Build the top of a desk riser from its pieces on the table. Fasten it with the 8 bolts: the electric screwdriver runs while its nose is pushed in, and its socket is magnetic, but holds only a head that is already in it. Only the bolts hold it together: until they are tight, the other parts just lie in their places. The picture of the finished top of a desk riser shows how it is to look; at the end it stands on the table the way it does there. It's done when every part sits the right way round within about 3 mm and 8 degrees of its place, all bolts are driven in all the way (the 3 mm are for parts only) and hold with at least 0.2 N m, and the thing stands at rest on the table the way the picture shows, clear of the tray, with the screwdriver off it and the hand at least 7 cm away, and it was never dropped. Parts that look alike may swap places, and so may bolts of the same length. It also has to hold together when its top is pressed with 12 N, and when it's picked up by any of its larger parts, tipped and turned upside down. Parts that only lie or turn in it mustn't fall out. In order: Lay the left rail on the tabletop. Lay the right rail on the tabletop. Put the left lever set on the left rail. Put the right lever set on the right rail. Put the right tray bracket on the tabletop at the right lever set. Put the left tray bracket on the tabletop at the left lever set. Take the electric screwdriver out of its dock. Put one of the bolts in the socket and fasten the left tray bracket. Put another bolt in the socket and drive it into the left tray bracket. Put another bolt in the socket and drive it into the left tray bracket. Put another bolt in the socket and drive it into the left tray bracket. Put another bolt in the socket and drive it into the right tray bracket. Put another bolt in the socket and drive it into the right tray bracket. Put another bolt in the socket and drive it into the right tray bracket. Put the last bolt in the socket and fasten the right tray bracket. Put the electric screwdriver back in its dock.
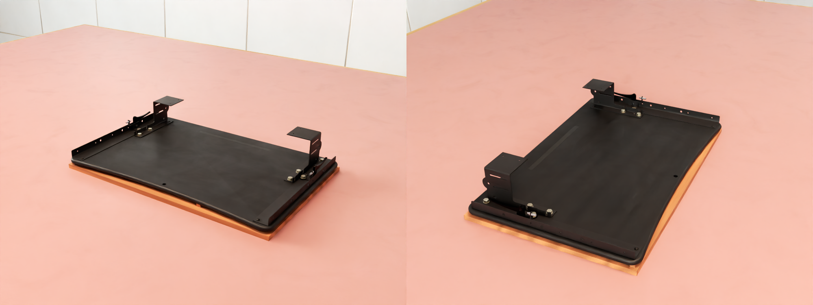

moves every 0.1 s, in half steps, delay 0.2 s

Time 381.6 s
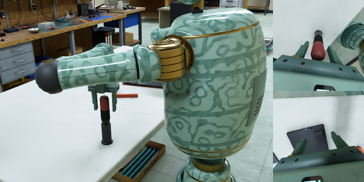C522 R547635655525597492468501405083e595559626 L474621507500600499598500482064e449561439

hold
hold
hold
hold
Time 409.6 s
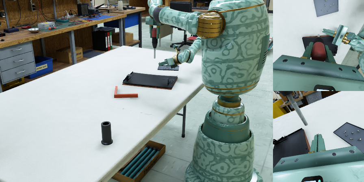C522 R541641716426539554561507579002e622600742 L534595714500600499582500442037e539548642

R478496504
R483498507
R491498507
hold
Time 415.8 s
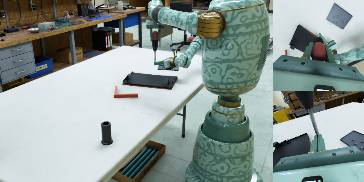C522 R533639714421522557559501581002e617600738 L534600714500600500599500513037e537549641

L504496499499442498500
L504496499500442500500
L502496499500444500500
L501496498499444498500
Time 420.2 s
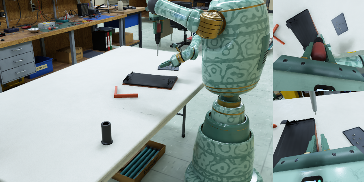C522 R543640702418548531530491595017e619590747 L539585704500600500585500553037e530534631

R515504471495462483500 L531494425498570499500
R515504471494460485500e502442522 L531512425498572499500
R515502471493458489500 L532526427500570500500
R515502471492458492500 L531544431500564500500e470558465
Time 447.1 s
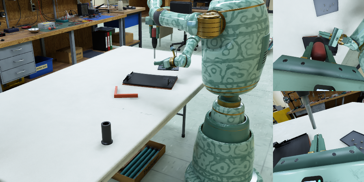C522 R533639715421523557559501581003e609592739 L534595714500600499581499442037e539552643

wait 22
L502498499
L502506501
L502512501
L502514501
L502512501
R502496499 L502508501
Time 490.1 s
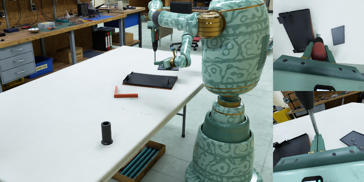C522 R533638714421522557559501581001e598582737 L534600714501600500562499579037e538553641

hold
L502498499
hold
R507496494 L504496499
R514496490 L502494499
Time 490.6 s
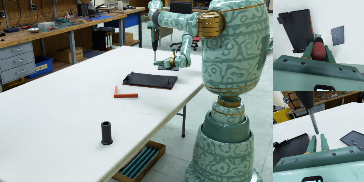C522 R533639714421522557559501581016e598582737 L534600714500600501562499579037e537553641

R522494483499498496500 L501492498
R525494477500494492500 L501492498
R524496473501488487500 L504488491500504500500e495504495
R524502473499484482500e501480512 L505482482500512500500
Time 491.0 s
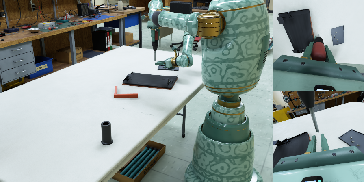C522 R536638712421524556558500581016e599583737 L534600714501600501562499579037e537553641

R520506474497478474500e506472521 L511474466500524500500
R513506473496472470500e512466528 L515470448500534500500
R511506472496468472500e516462529 L520466430500546500500
R513506472494466472500e521464530 L522468415498556501500
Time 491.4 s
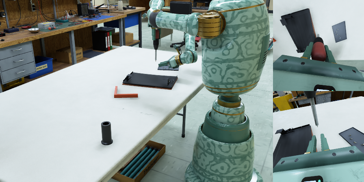C522 R541639706419538545546493589016e600579740 L536596709500600501571499570037e533554638

R515506471496466476500e524466529 L525474408498562499500
R513504472496464478500e529470529 L523482404498564499500
R513504472495462481500e533472530 L525490404498566499500
R515504471493460483500e535476530 L529500403498566499500
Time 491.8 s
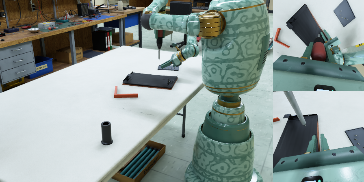C522 R543640701419553526524489597016e604572746 L540591694500600501591500541037e522553625

R515504471494458487500e539480529 L530506405498564501500
R517504470493458489500e543486528 L530512405498564501500e474508437
R517502470492458492500e544492525 L528518407498564499500
R515502471492458494500e543496521 L526524412498560499500e483518438
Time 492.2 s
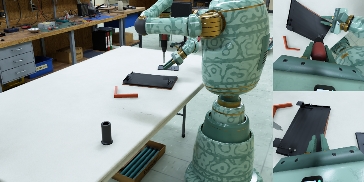C522 R547642693423564497490492599016e611567752 L547591671500600501599500488037e514557611

R513506473491460498500 L522532423498550499500e487518444
R513510478492466500500e523502508 L517538439498538499500
R510522485494474500500 L512542461498526501500
R506532490496482501500 L507542479500516500500
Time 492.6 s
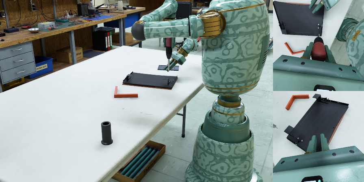C522 R550642687429565474464498593016e619566756 L551596655500600500588500453037e511561598

R505536495498492501500 L504540491
R503532497 L501536498
R502526499 L500534500
R500518500 L500530500
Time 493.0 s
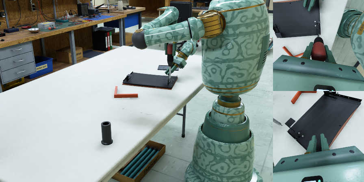C522 R551649685433564463452501588016e621570756 L553607650500600500581500442037e511570593

R500510500 L500522500
R500504500 L500512500
L499504498
hold
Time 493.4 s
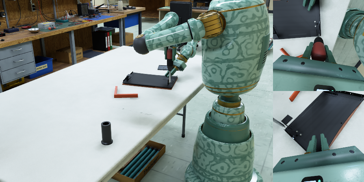C522 R551653685433564462452501588016e621574755 L553613650500600500581500442037e513576592

hold
hold
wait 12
L498500501
L496504499498500501500
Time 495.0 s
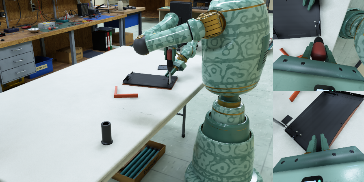C522 R551653685433564462452501588016e621574755 L552614650500600500582500442037e513577591

L496506499e504514499
L498506501
L500506500
L500506500
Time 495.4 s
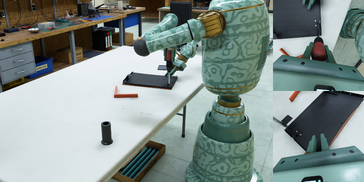C522 R551653685433564462452501588016e621574755 L552615650500600499582499442037e513578591

L502504499
L502504499
L500502500
L500502500
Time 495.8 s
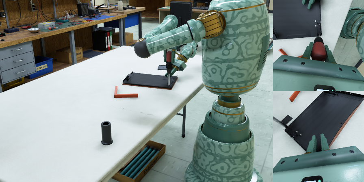C522 R551653685433564462452501588016e621574755 L552617650500600499582499442037e514580591

hold
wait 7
L499496498
hold
hold
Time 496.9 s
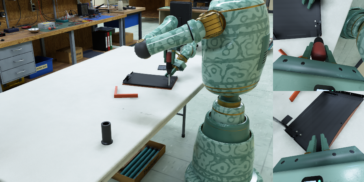C522 R551653685433564462452501588016e621574755 L552618650500600499582499442037e514581590

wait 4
L500502500
L500506500
L500508500
L500508500
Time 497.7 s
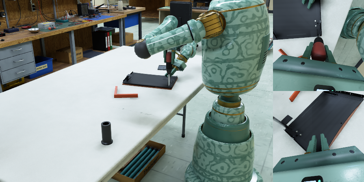C522 R551653685433564462452501588016e621574755 L551618650500600499582499442037e514581590

L500510500
L500508500
L500508500
L500510500
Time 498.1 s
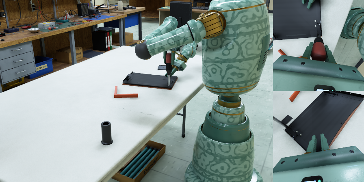C522 R551653685433564462452501588016e621574755 L551619650500600499581499442037e515582590

hold
R500504500 L499512498
hold
hold
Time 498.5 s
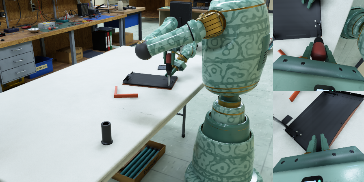C522 R551653685433564462452501588016e621574755 L551619650500600499581499442037e515583590

hold
L500510500
hold
hold
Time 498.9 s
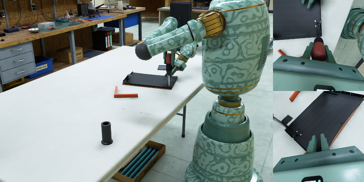C522 R551653685433564462452501588016e621574755 L551619650500600499581499442037e515583590

hold
hold
hold
hold
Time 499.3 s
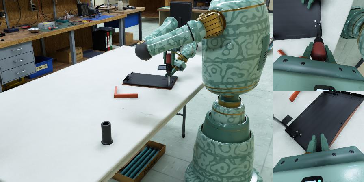C522 R551653685433564462452501588016e621574755 L551620650500600499581499442037e515583590

hold
hold
hold
hold
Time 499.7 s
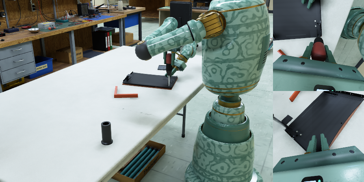C522 R551653685433564462452501588016e621574755 L551620650500600499581499442037e515583590

hold
hold
hold
hold
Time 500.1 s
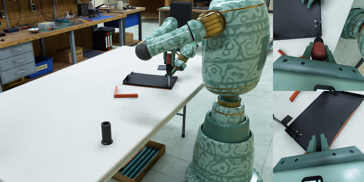C522 R551653685433564462452501588016e621574755 L551620650500600499581499442037e515583590

hold
hold
hold
hold
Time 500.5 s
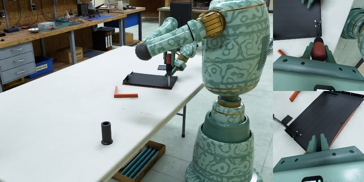C522 R551653685433564462452501588016e621574755 L551620650500600499581499442037e515583590

L500506500500502500500
hold
hold
hold
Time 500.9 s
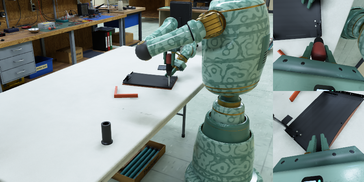C522 R551653685433564462452501588016e621574755 L551620650500600499581499442037e515583590

hold
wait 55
L502500499
L502494499
L502486499
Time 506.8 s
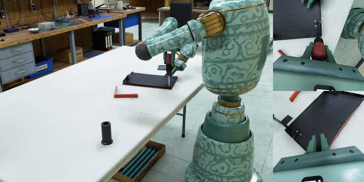C522 R551653685433564462452501588016e621574755 L551620650500600499581499442037e515583590

L501478498
R502500501 L504464499
R502492501 L504456501
R500474500 L501452504
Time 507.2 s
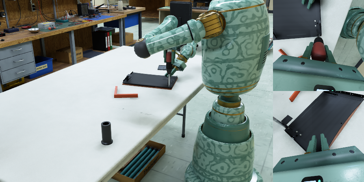C522 R551653685433564462452501588016e621574755 L552616650500600499581499442037e514580590

R500460500498502499500 L493452506e492464510
R501456504492508494500 L485454514
R500462508484518486500 L476460525
R500474515475530478500 L464466537
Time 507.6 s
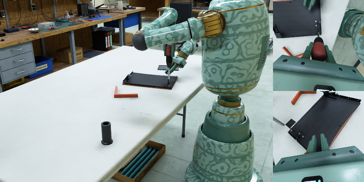C522 R551647685433564462453503588016e621570756 L551607651500600499581499442037e511572593

R501490518467538472500 L458474543
R501500520462544469500 L453478548
R503504524462548467505 L452480551e503482526
R503504526462550467500 L450480553
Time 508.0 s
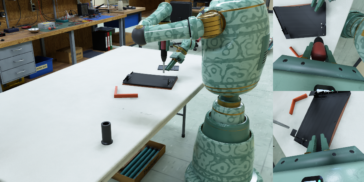C522 R551642688436568464477527593016e623564758 L543601659501600498581499442037e511566596

R501502525462552467497 L450482553
R503504524464552466500 L450482551
R504506524464554466500 L449482549
R503504524466556468500 L450480551
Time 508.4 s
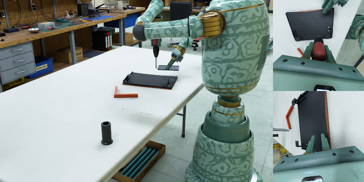C522 R551643693440573467516551584019e625564759 L533597669501600498581498442037e512563603

R503504524467556470500 L453482548
R503504524467556470500 L459484540e511484532
R503504526469556469500 L467488532
R503504524471556471504 L475490523
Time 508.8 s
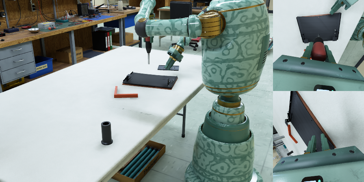C522 R552644699446579471563561548018e627563759 L522594681501600498581498442037e515560611

R503504524471558471500 L483490515
R504504522472560473497
R502504522472560473500e500496500
R503504524474562472500
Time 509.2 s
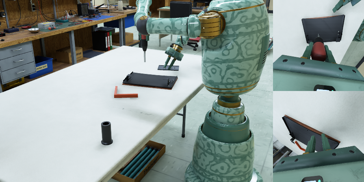C522 R552645704452584473585551508022e628563760 L517592685501600498581499442037e517558616

R502502522474562474500
R504504522477562475500
R504504524477562475500
R504504524479564475504
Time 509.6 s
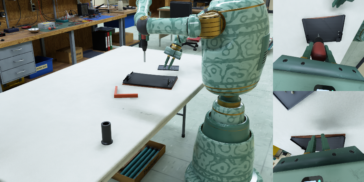C522 R552646709458588477586530459019e629563760 L517592685500600499581499442037e517558616

R503504526479566475500
R503504524481566476500
R503504526481566476500e491492498
R503502524483566478500
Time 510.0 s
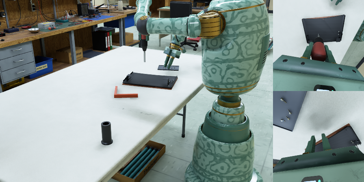C522 R553647715465591480560506420023e629563760 L517592685500600499581499442037e517558616

R503502524484566480500
R502502522485568481503
R503502524486568481500
R503504524488568480495
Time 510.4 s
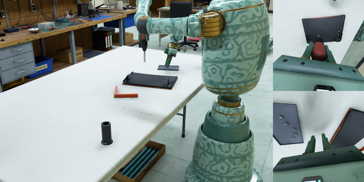C522 R553648721471594484514487402023e627562759 L517592685500600499581499442037e517558616

R503504524488570480500e484488496
R502502522489570482500
R504502524491570482500
R504504524493570483500
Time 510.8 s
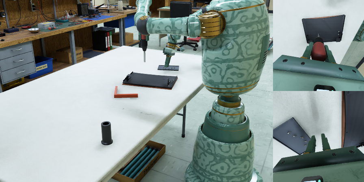C522 R554649727479597488455479413021e625561759 L517592685500600499581499442037e517558616

R503502524493570483500
R502502522494570485500
R502502522496570487500
R503502524498572486500
